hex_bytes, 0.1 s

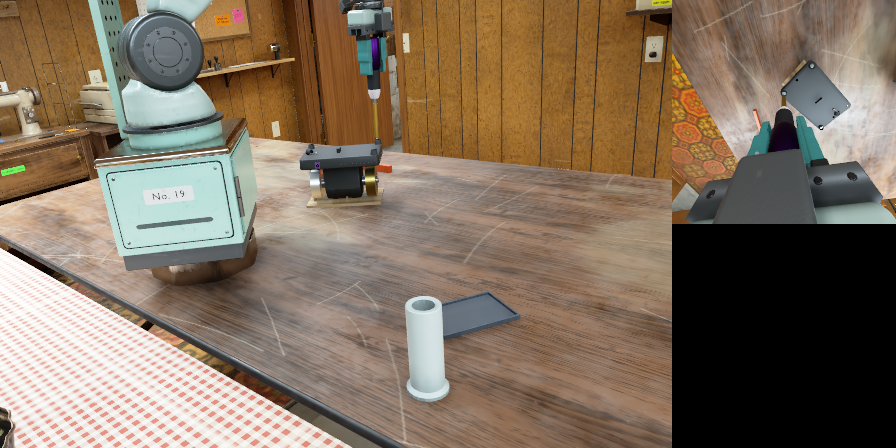R 70 122 1297, -2 100 2, -70 0 -71, 35. Camera 408, -4 35 94, 99 10 0

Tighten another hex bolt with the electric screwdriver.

800800800800800800FFF
